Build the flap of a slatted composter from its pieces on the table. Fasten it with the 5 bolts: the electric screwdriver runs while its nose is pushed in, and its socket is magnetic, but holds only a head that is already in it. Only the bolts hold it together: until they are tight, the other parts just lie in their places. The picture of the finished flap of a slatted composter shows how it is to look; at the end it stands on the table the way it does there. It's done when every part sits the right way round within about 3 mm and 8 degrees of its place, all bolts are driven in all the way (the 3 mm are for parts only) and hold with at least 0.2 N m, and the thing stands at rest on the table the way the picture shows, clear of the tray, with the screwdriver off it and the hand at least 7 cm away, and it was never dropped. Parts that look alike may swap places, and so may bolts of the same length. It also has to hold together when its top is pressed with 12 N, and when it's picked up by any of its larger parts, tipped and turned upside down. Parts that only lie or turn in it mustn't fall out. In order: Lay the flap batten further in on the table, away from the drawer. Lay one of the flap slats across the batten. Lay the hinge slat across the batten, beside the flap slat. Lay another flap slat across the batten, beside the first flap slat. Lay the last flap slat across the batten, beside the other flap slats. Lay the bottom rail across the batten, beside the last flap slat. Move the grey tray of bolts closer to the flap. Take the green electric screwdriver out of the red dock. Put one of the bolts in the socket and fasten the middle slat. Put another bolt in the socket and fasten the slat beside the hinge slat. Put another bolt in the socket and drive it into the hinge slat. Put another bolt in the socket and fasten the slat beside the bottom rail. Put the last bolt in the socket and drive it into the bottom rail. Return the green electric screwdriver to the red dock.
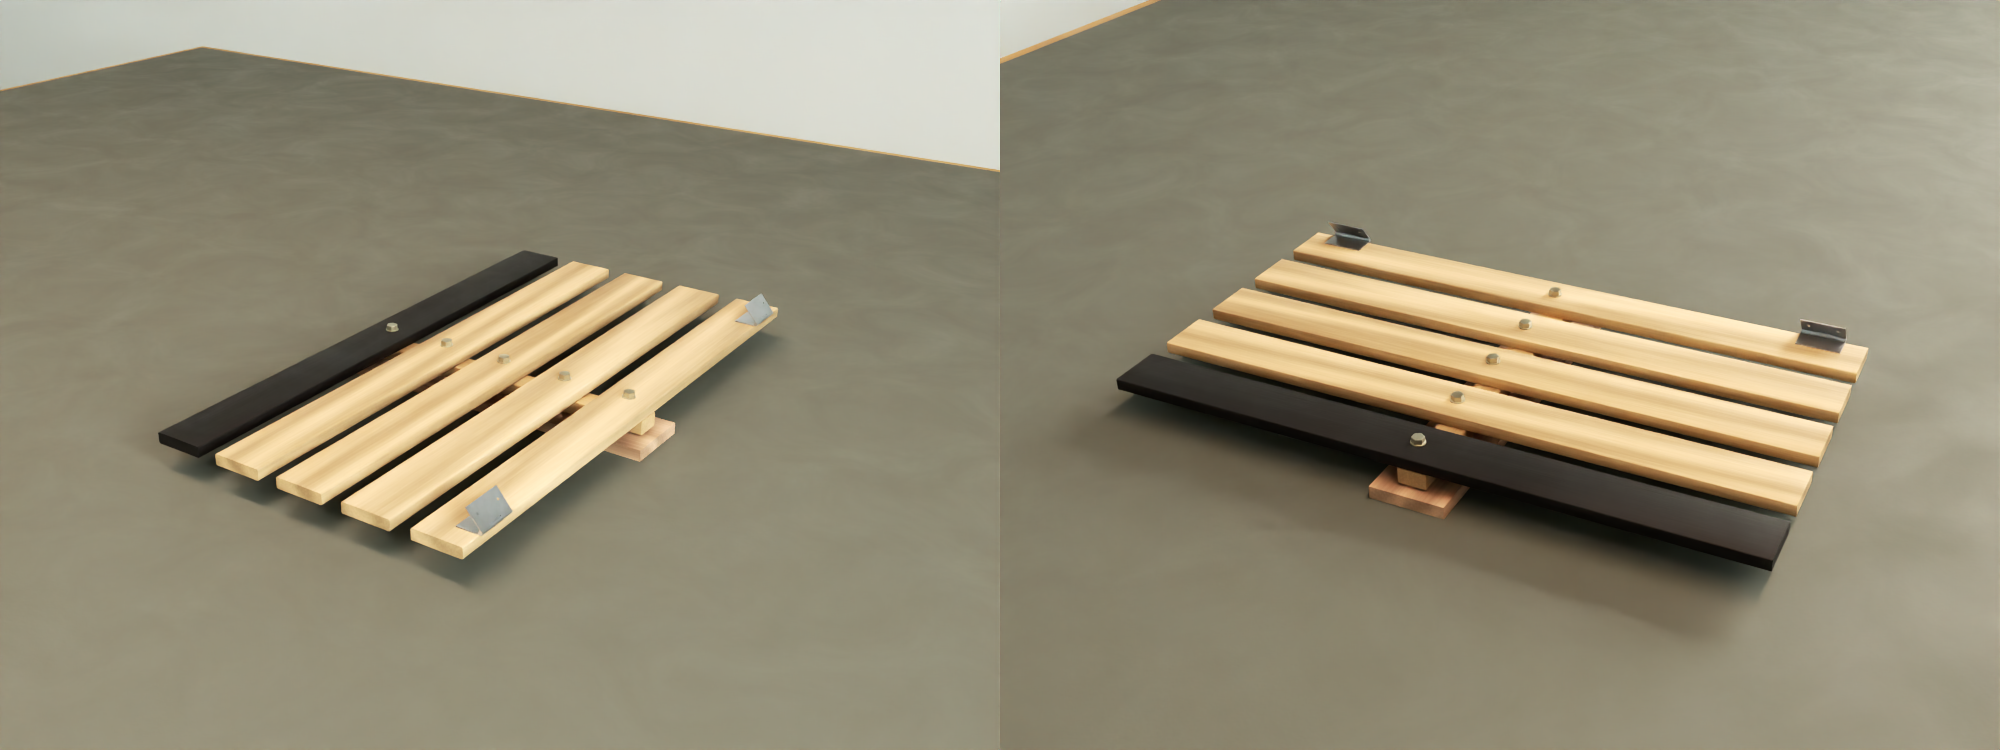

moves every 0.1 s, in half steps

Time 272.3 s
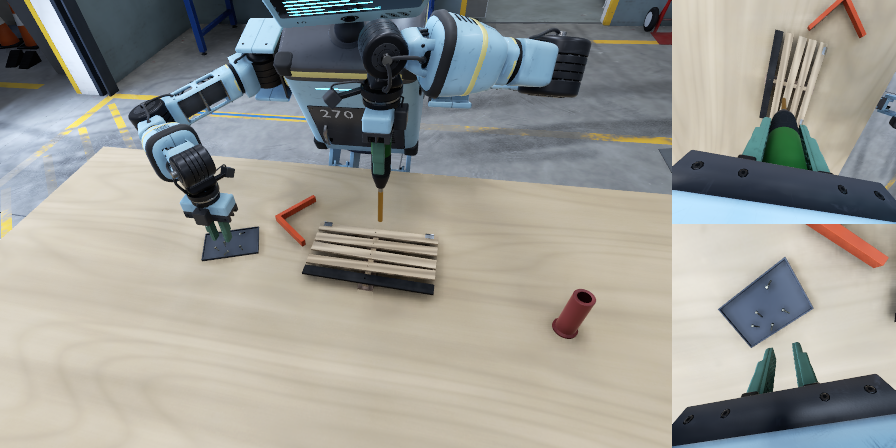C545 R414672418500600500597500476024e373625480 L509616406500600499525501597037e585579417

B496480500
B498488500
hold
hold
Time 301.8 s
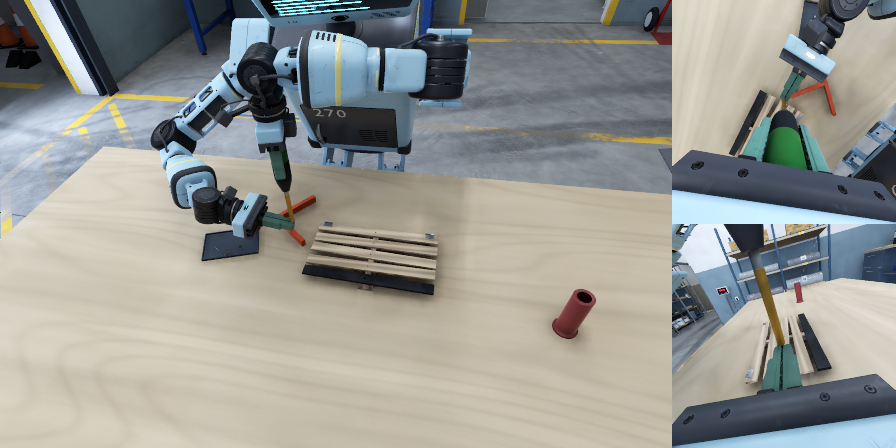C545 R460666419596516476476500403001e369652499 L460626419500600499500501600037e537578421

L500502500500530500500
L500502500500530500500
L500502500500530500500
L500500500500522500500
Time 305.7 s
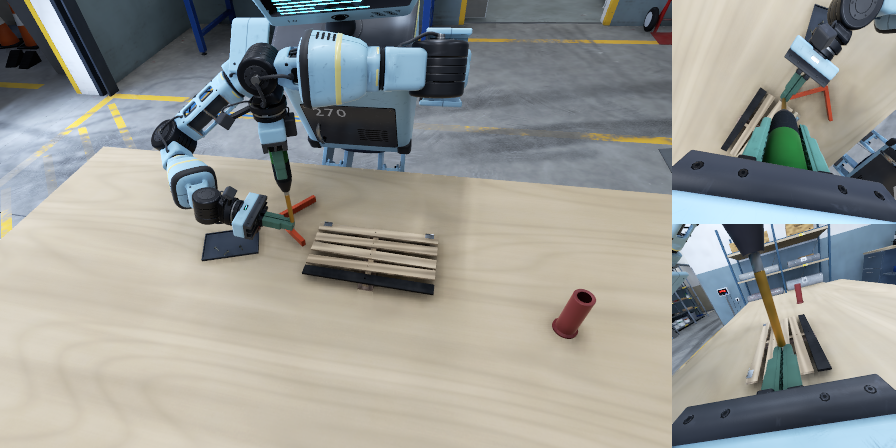C545 R460666419596515476476500403001e370652499 L460626419500600499483501599037e537578421

L500498500502470500500
L500498500500472502500
L500498500500472502500
L500498500500470500500
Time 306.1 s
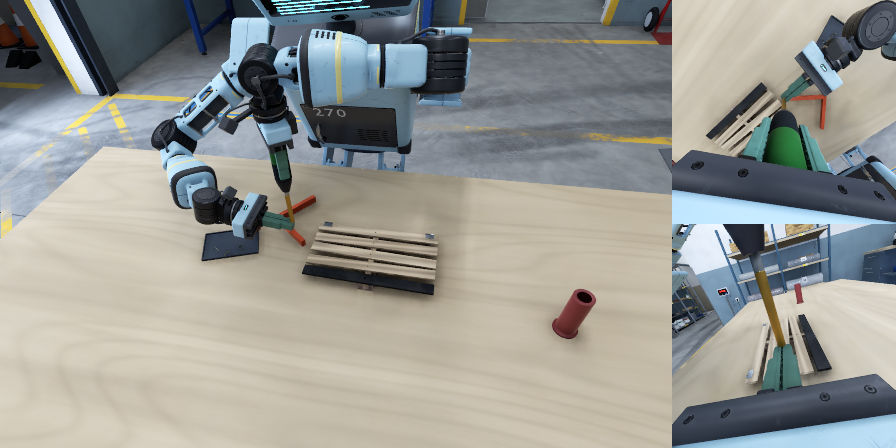C545 R460666419596515476476500403001e370652499 L460627419500600499462500593037e537576421

L500498500500470500500
L500498500500470500500e501488506
L500496500500470500500
L500496500500470500500
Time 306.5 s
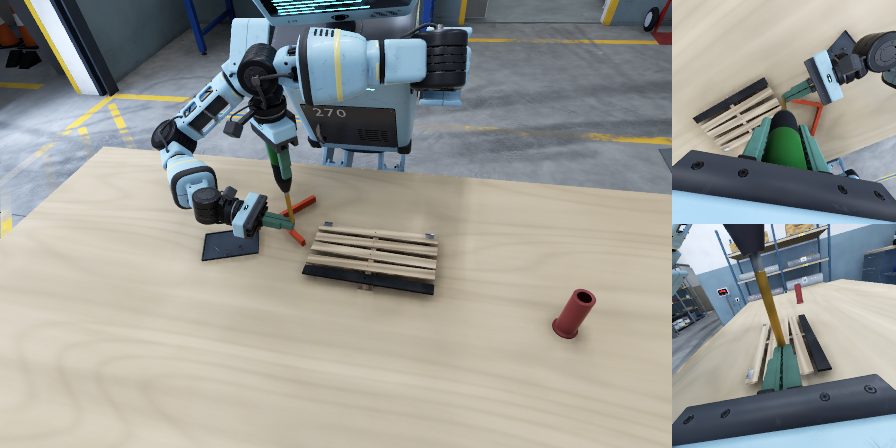C545 R460666419596515476476500403001e370652499 L460626419500600499442501582037e537575422

L500496500500470500500
L500498500500470500500
L500498502500472500500
L500498502500472500500
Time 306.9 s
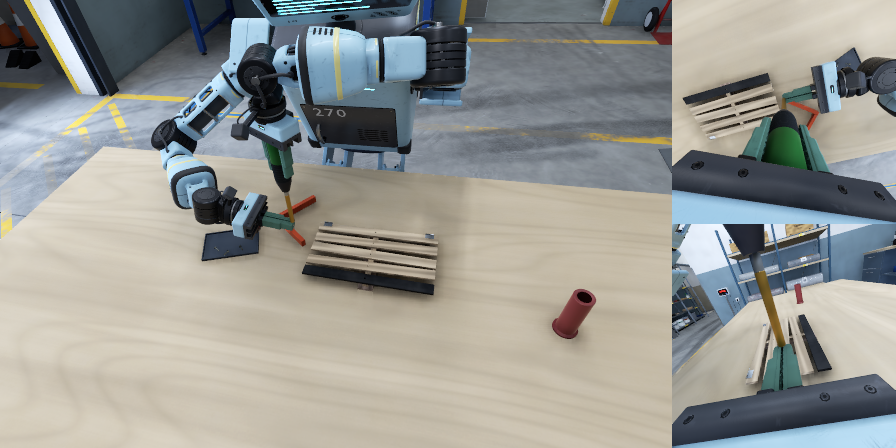C545 R460666419596515476476500403001e370652499 L460626419500600499426501567037e537574423

L500498500500470502500e501488506
L500498500500470502500
L500496500500470500500
L500496502500476500500
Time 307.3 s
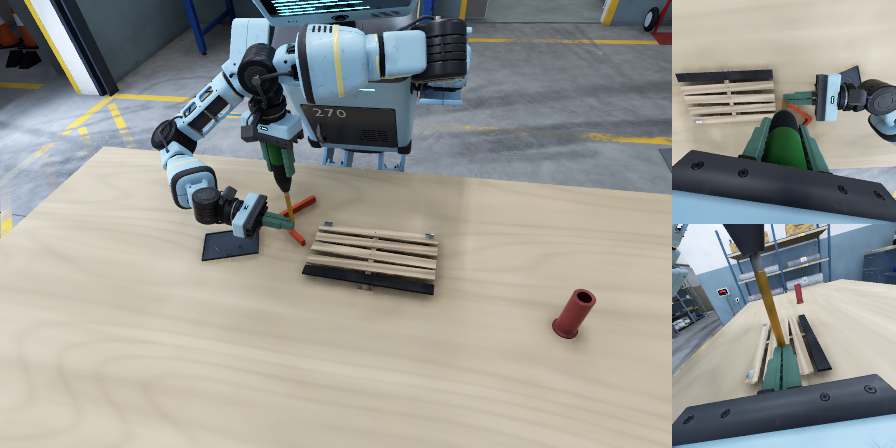C545 R460666419596515476476500403001e370652499 L460626419500600499413500549037e537572424

L500496500500486500500
hold
L500498500
hold
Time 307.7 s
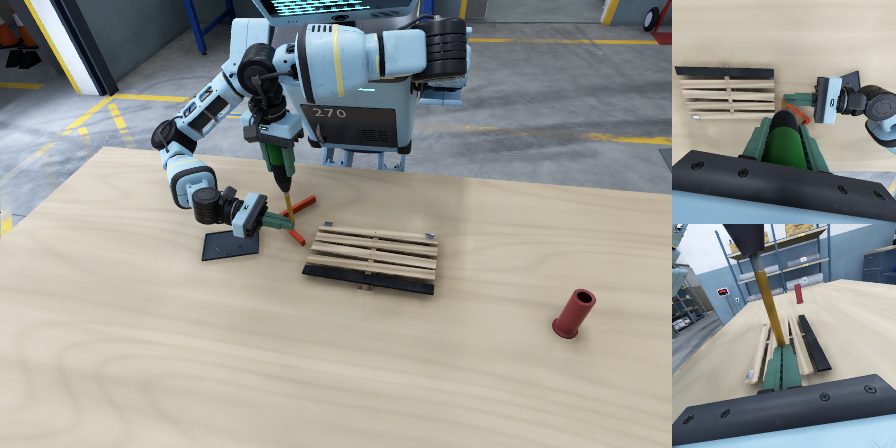C545 R460666419596515476476500403001e370652499 L460626419500600499411500545037e537571424

hold
hold
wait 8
R500502502500500500515
R500502502500500500510
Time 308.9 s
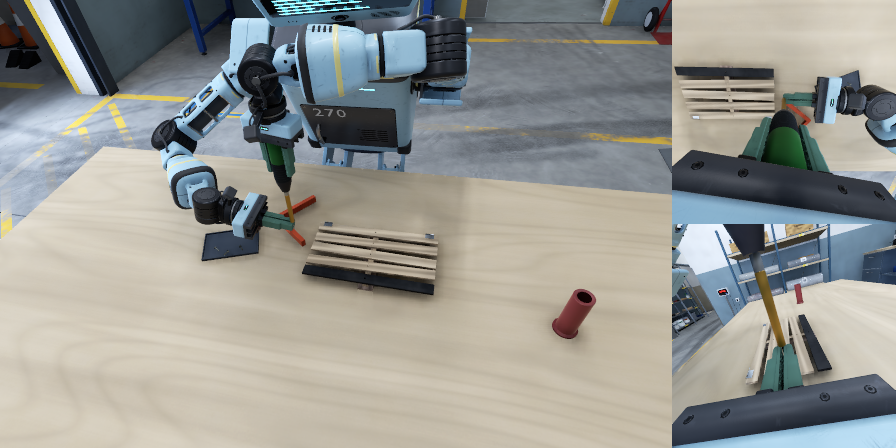C545 R460666419596515476476500403010e370652499 L460626419500600499411500546037e537571424

R500500500
hold
hold
hold
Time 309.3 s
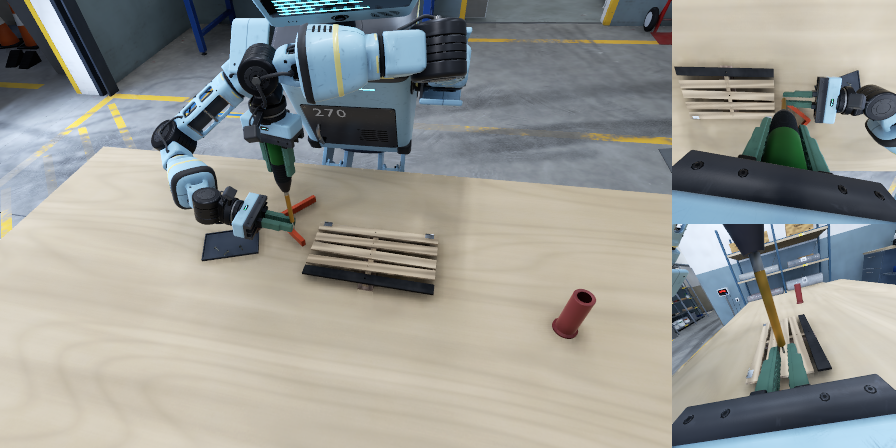C545 R460666419596515476476500403012e370652499 L460626419500600499411500546037e537571424

L512496498
L535496494
R512506498501500504500 L561502488e561494488
R529516493502500510500 L582516484
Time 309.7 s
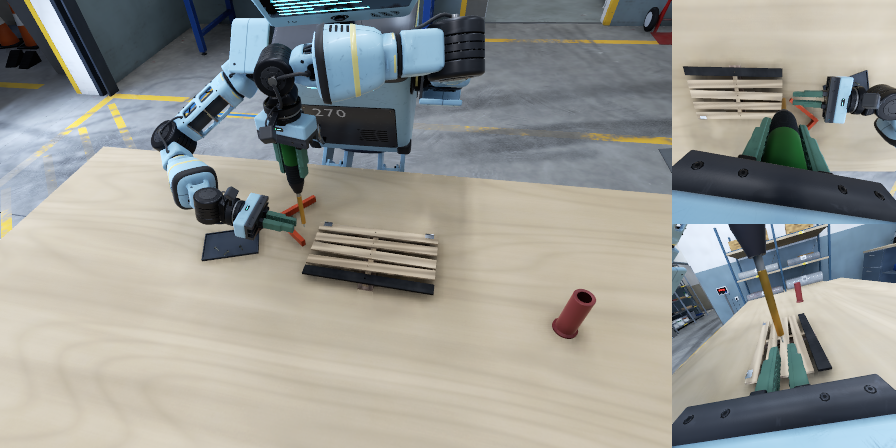C545 R462667419596517476476500403012e370652499 L469627417500600499411500546037e544571422

R552522483503500516503 L592526482
R569524474506502521500e519476432 L594528482e593510486
R580524468506502525497 L594528482
R583520464507500527500 L592528482e589514499
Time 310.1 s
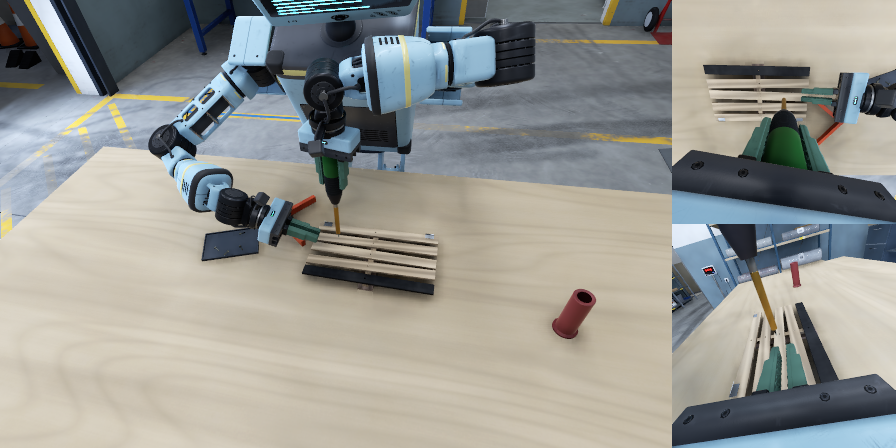C545 R477672413592533477476500403007e374648485 L489634413500600499411500546037e564573419

R583518462507500527500 L586530483
R579518462506502525500 L575532485
R575518463506502525493e562442410 L555534489
R573520465506502525500 L533532492
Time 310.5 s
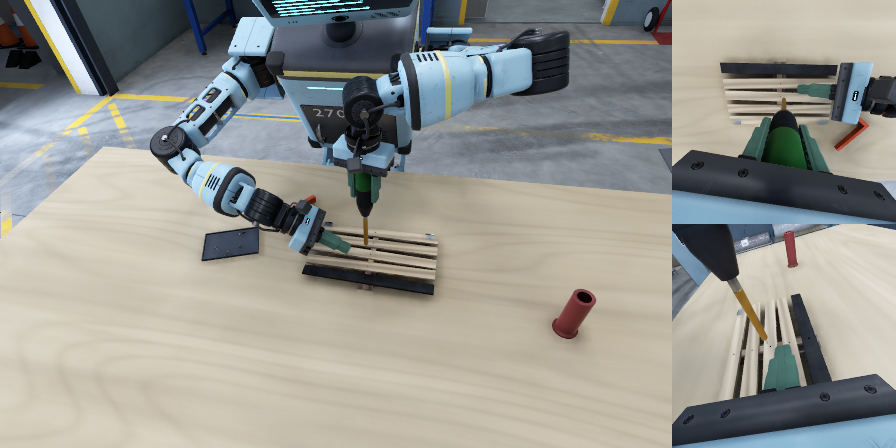C545 R494676405584550479475500403000e386638465 L504641410500600499411500546037e579578420

R564522469506502521500 L515520495
R549528479505500515500
R533526488
R521524494 L498496502
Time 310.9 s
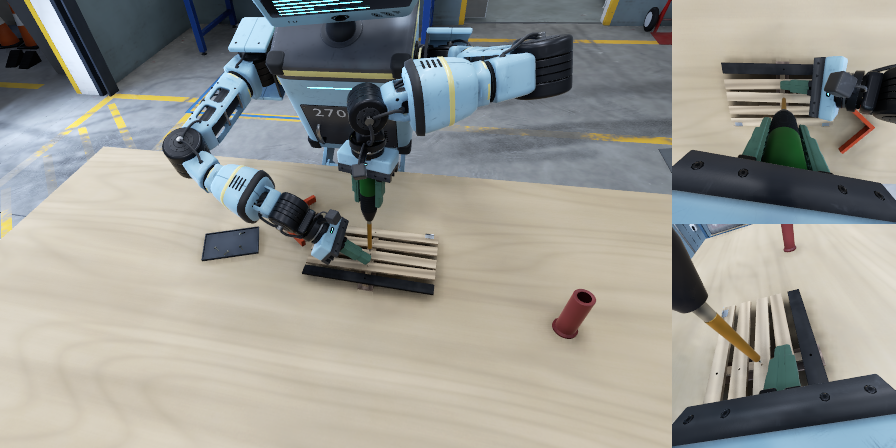C545 R504682401579558480475500403000e398634455 L505644410500600499411500546037e581580419

R512520498500502502500
L500498500
hold
hold
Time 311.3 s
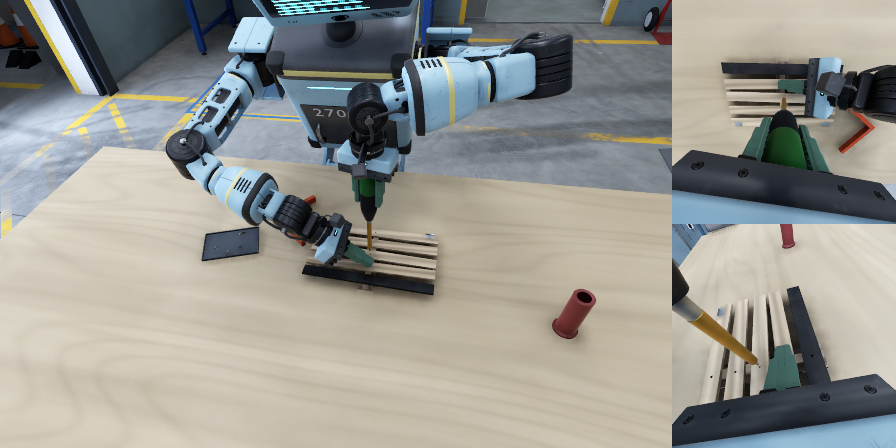C545 R505684401578559479474500403000e400635454 L505644410500600499411500546037e581580419

R500500500
hold
hold
hold
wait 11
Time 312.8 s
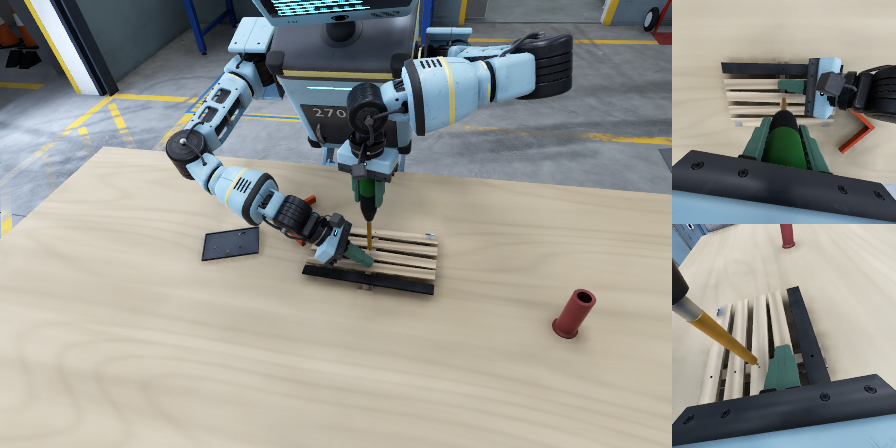C545 R505684401578559479474500403000e400635454 L505644410500600499411500546037e581580419

hold
hold
hold
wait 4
L500500502
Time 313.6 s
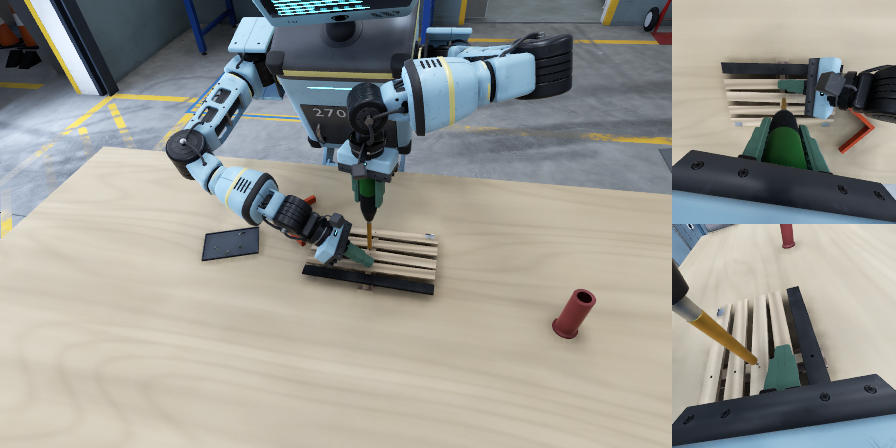C545 R505684401578559479474500403000e400635454 L505644410500600499411500546037e581580419

L501502504
L501506504
L502508502
L502508500
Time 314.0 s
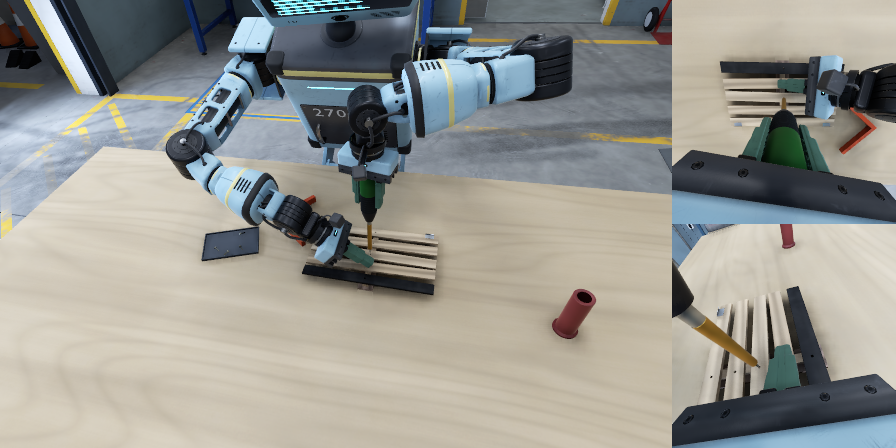C545 R505684401578559479474500403000e400635454 L505645411500600499411500546037e581580419

L500506500
L500504500
L500502500
L500500500
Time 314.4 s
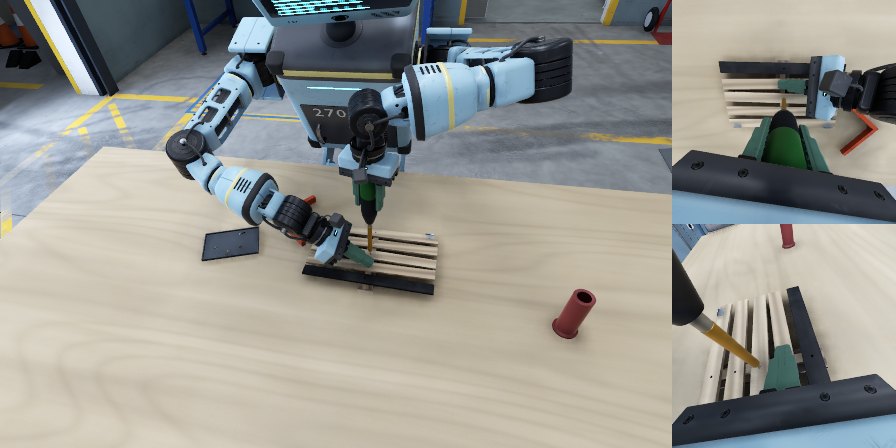C545 R505684401578559479474500403000e400635454 L505647411500600499411500546037e581581419

L500500500
L498502500
L500504500
L500506500
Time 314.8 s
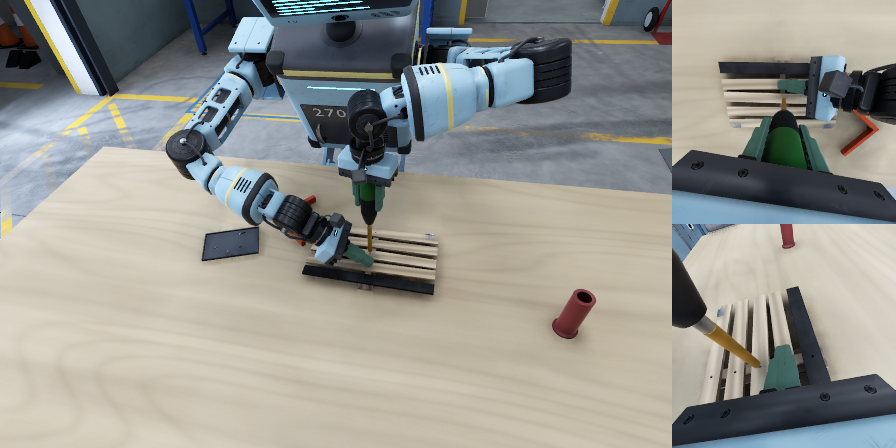C545 R505684401578559479474500403000e400635454 L505647411500600499411501546037e581581419

L500510502e500498500
L500512502
L500498500
hold
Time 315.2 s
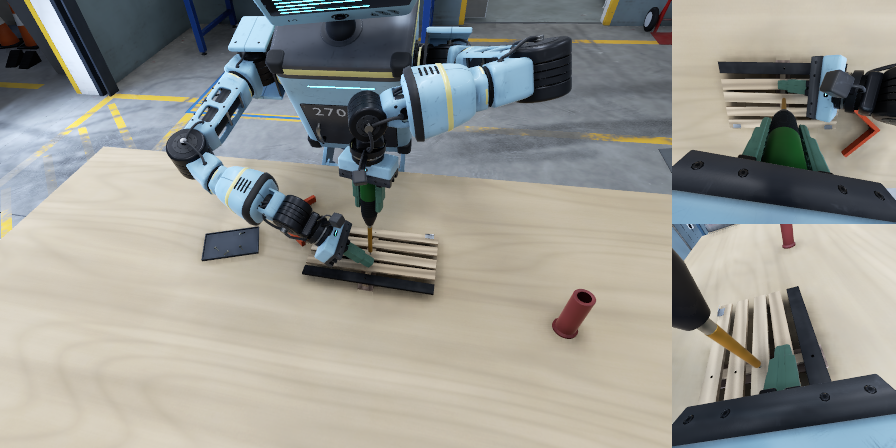C545 R505684401578559479474500403000e400635454 L505648411500600499411501546037e581581419

hold
hold
hold
hold
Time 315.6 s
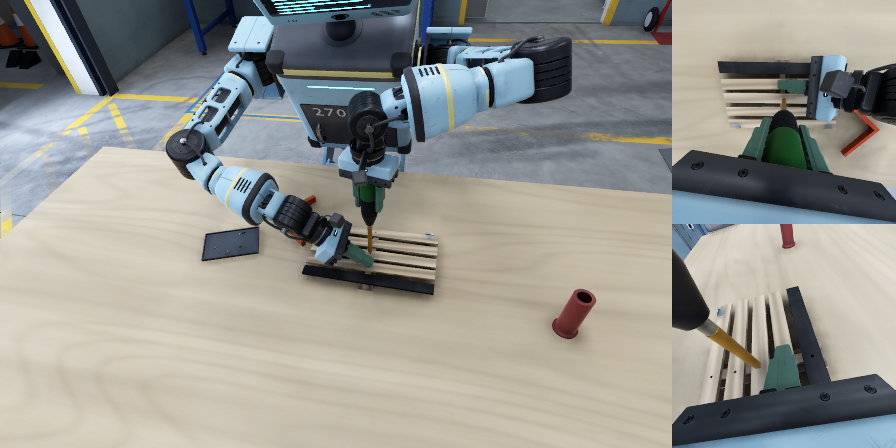C545 R505684401578559479474500403000e400635454 L505648411500600499411500546037e581581419

hold
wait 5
L498498502
L498500502
L500502502
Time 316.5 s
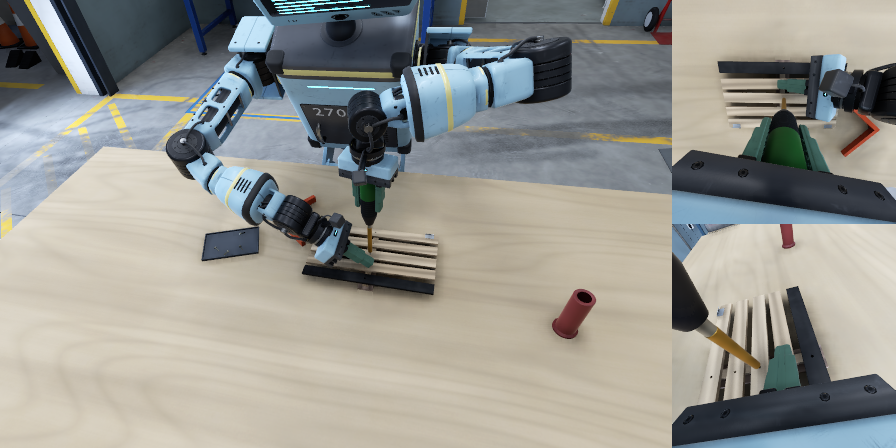C545 R505684401578559479474500403000e400635454 L505648411500600499411501546037e581581419

L500504500500500502500
L500506500
L500508500
L500508502
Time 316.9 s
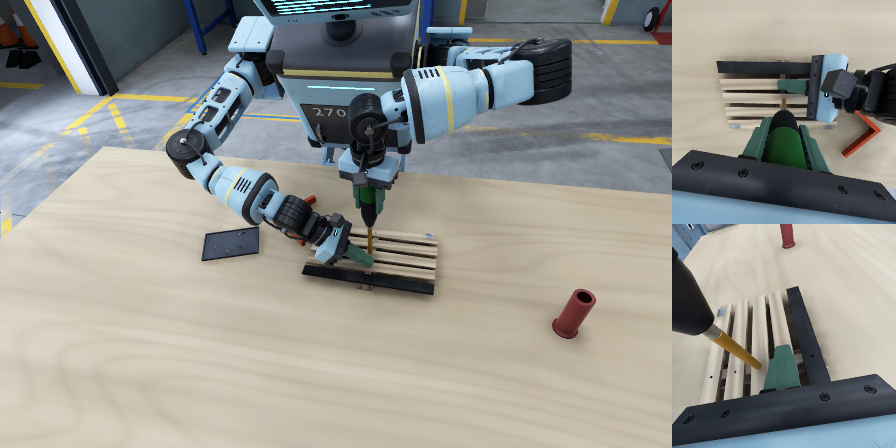C545 R505684401578559479474500403000e400635454 L505649411500600499411500546037e581582418

L500510502
L500508500
L500498500
hold
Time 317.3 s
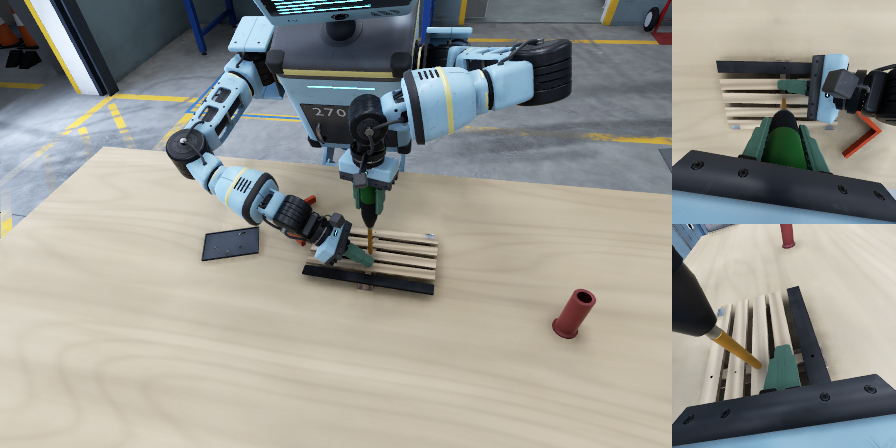C545 R505684401578559479474500403000e400635454 L505649411500600499411500546037e581582418

hold
hold
hold
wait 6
R500504500 L498504500
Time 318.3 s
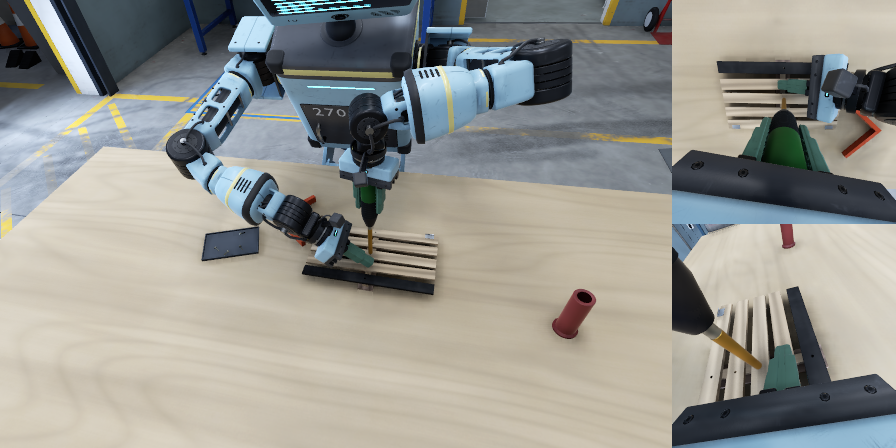C545 R505684401578559479474500403000e400635454 L505649411500600499411500546037e581582418

R500508500 L498508500
R500512500 L498510500
R500512500 L498512500
R500512500 L498512500
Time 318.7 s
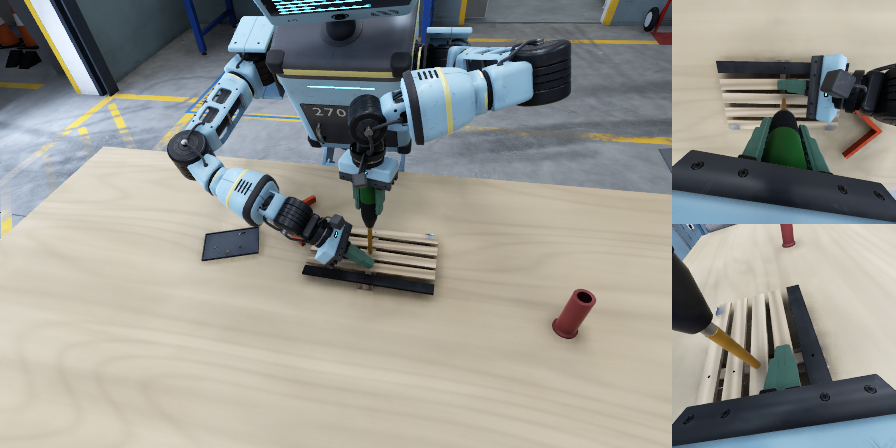C545 R506685401578559479474500403000e400636454 L505650411500600499411501546037e581582418

R498512500
L500510500
hold
hold
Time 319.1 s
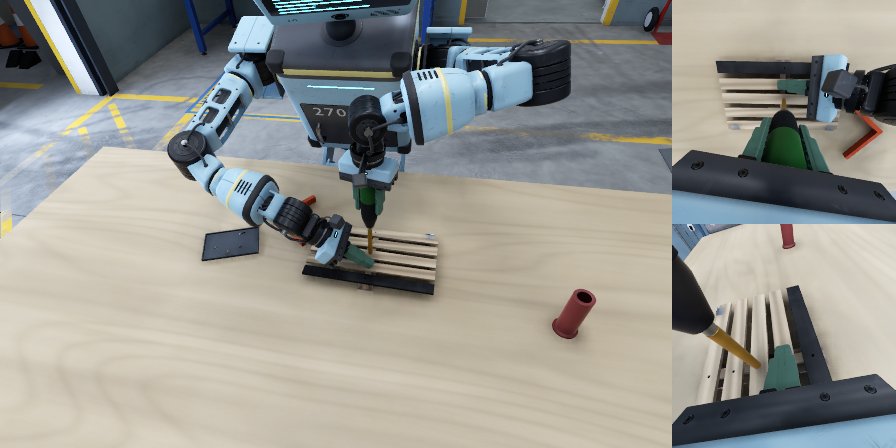C545 R506685401579558479474500403000e400636454 L505650411500600498411501546037e581582418

hold
hold
hold
hold
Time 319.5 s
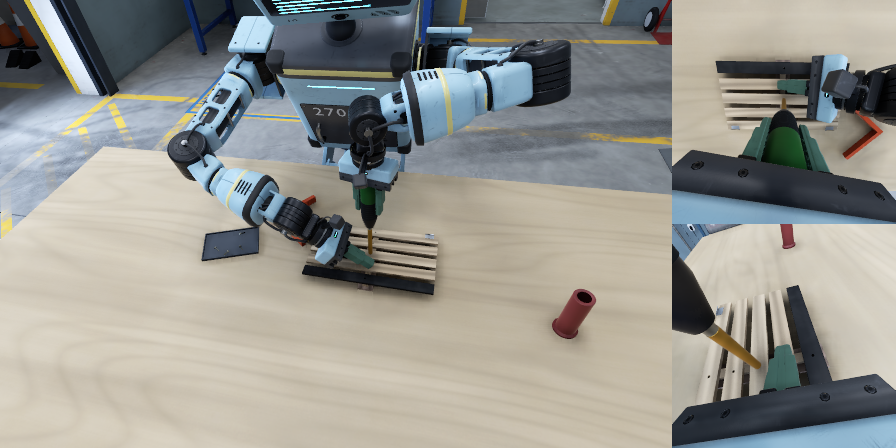C545 R506685401579558479474500403000e400636454 L505650411500600498411501546037e581582418

hold
L498508498
hold
L498508500
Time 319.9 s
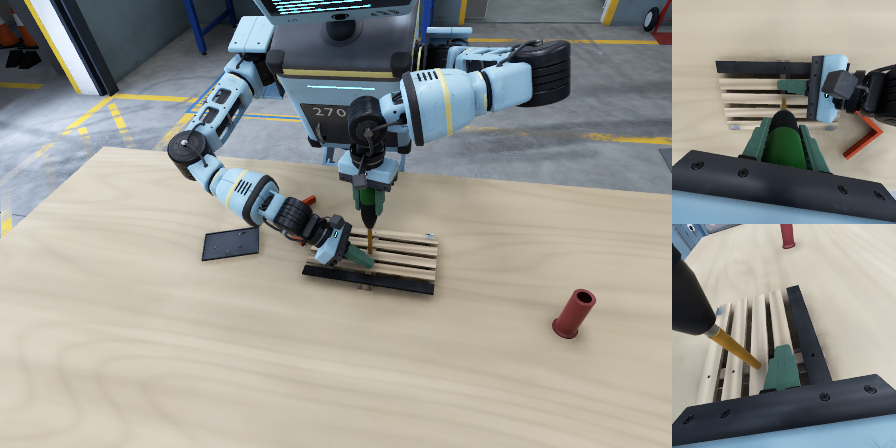C545 R506685401579558479474500403000e400636454 L505650411501600499411501546037e580582418

hold
L500508500
hold
hold
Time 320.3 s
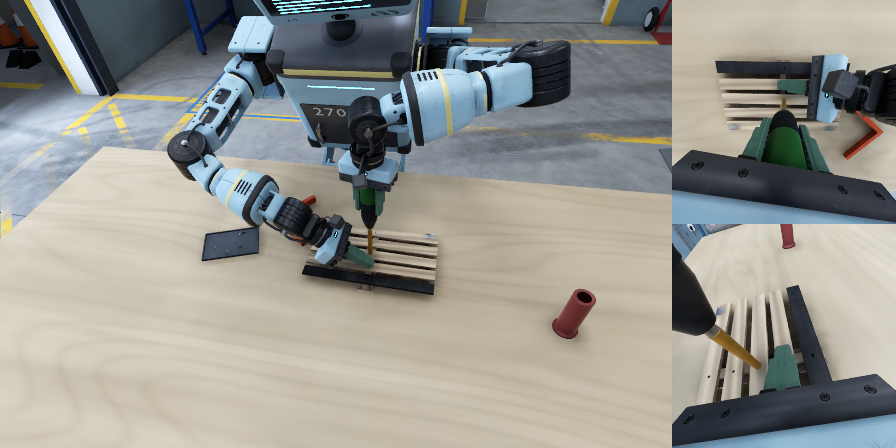C545 R506685401579558479474500403000e400636454 L505650411500600499411501546037e581582418

L500510500
hold
hold
hold
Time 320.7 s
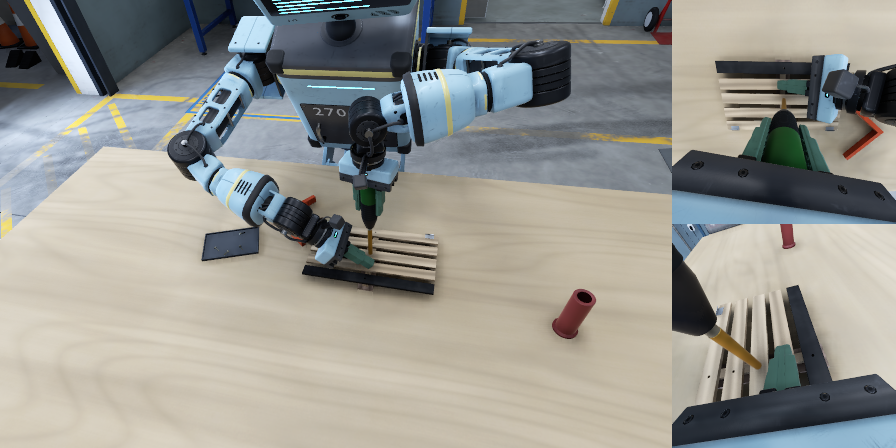C545 R506685401579558479474500403000e400636454 L505651411500600499411501546037e581582418

hold
hold
L498510500
hold
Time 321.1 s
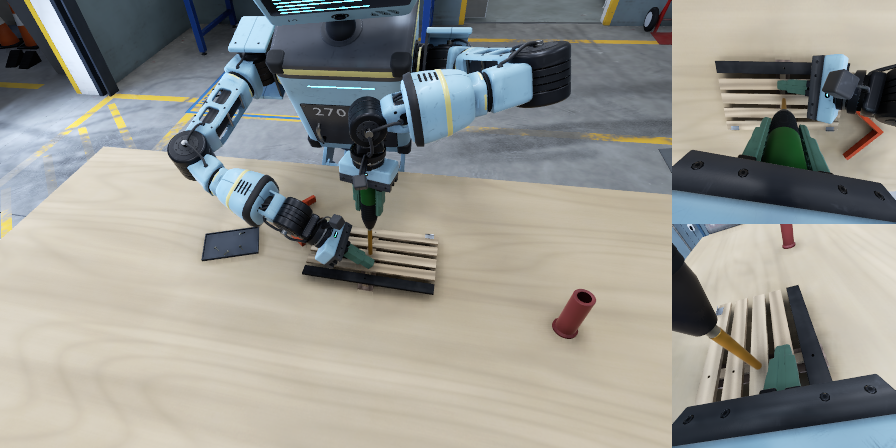C545 R506685401579558479474500403000e400636454 L505651411500600499411501546037e581583418

hold
hold
L500510498
hold
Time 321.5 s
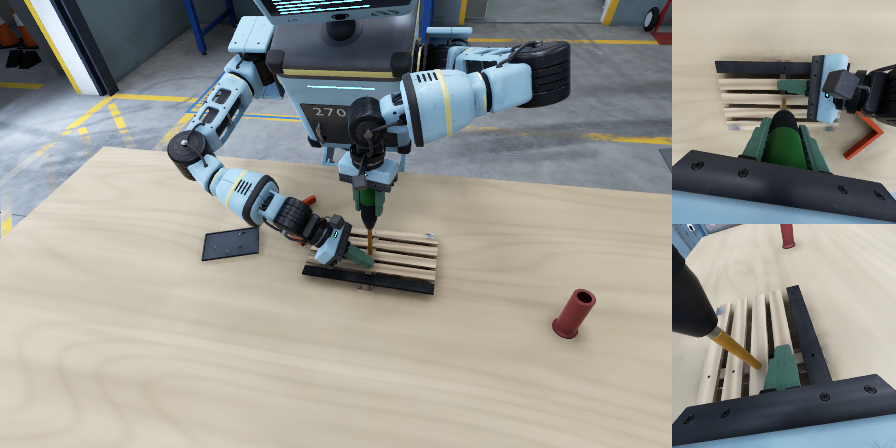C545 R506685401579558479474500403000e400636454 L505651411500600499411501546037e581583418

hold
hold
hold
hold
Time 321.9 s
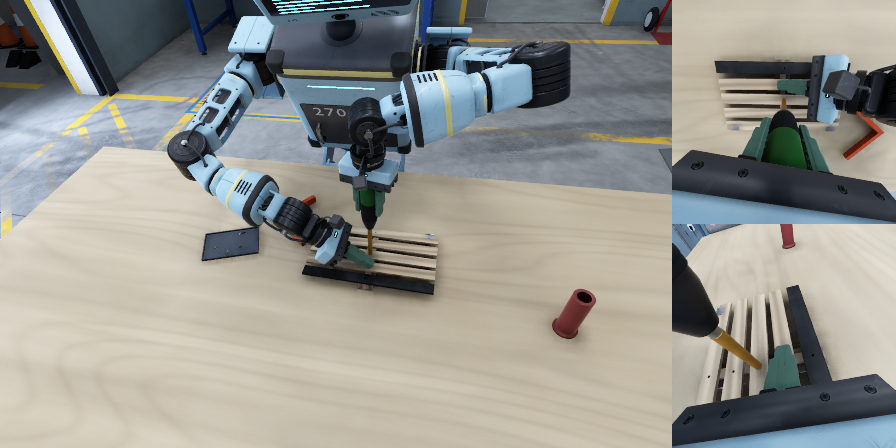C545 R506685401579558479474500403000e400636454 L505651411500600499411501546037e581583418

hold
hold
hold
hold
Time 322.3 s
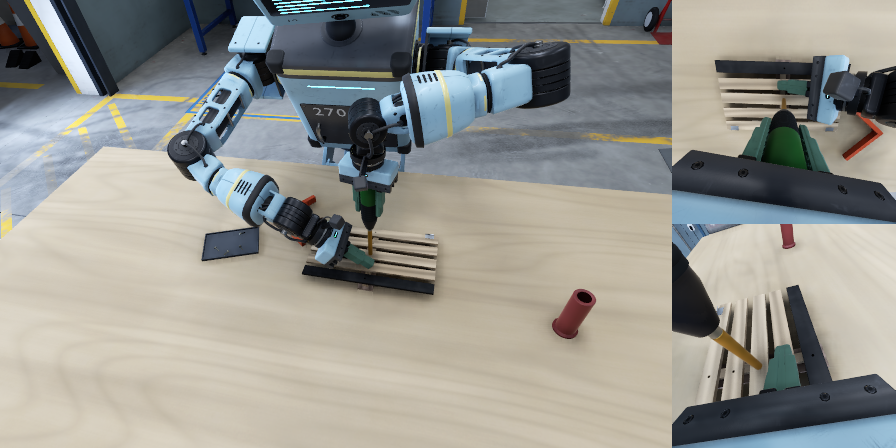C545 R506685401579558479474500403000e400636454 L505651411500600499411501545037e581583418

hold
hold
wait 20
L500502500
L500488498
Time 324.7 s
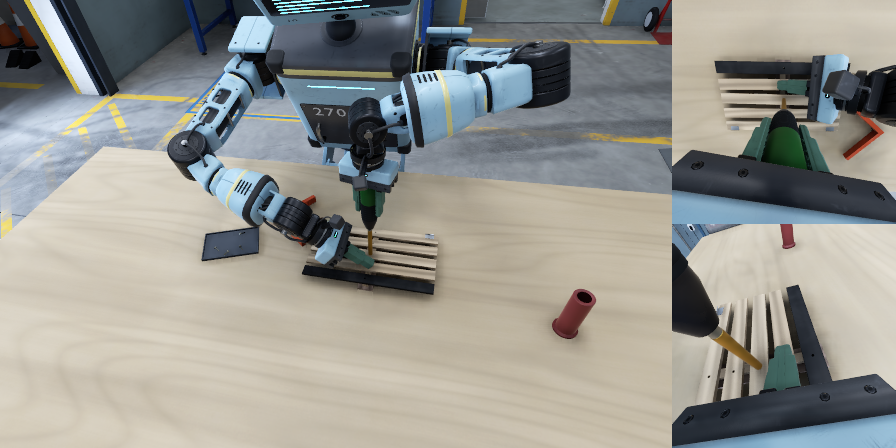C545 R506685401579558479474500403000e400636454 L505651411500600499411501546037e581583418

L498476498
L498466498
R496498501 L498460498
R492474501500500502514 L500464500
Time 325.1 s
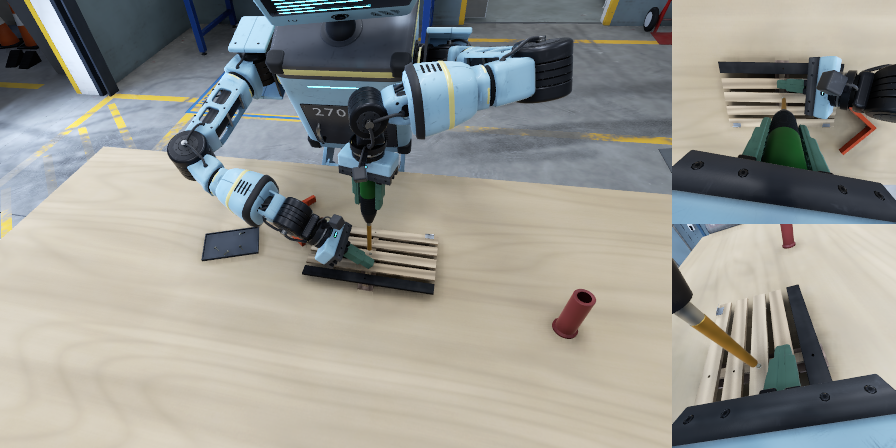C545 R505685401578559479474500403000e400636454 L505645411499600499411500546037e581581419

R474452504500498500507 L500476500
R443444514500496502508 L502488502
R417454522501482508500
R406470530502462514505
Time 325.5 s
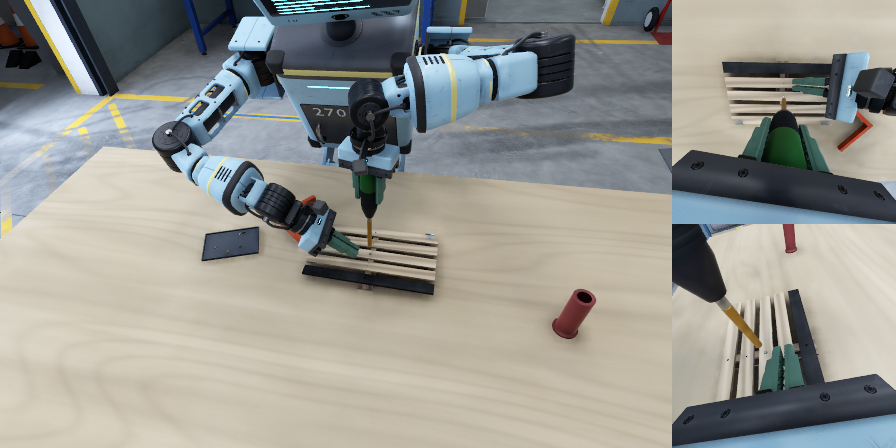C545 R494674403578561484480500402004e391631459 L505642411499600499411500546037e582580419

R410488534501442518500e478488514
R419502534500432522500
R426506531498428523500
R426508531496426523500
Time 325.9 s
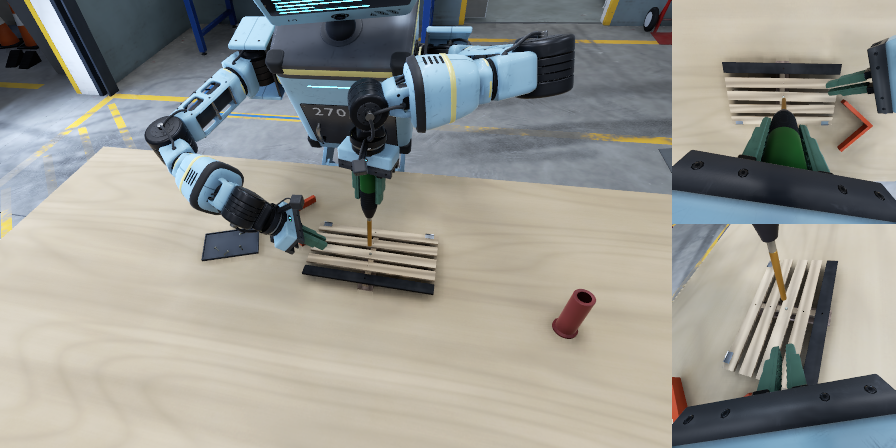C545 R476674410567572517525499403008e389628459 L505642411499600499411500546037e582579419

R422508528492426522500
R419510524489428520504e515472483
R419512522485428521500
R421512522483428519500
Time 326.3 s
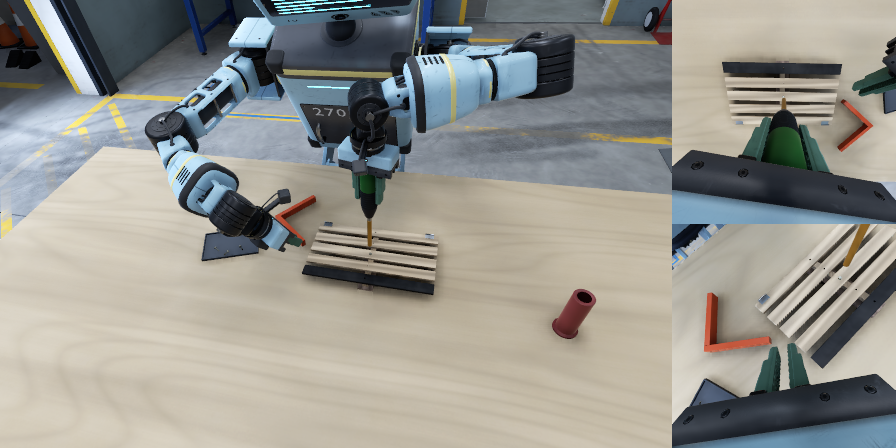C545 R459675415540583539571499429012e392623456 L505642411500600499411500546037e582580419

R422510521480428516500
R420510518480428512503
R421510515479428510500e476476514
R423508515477428508500 Le498494502
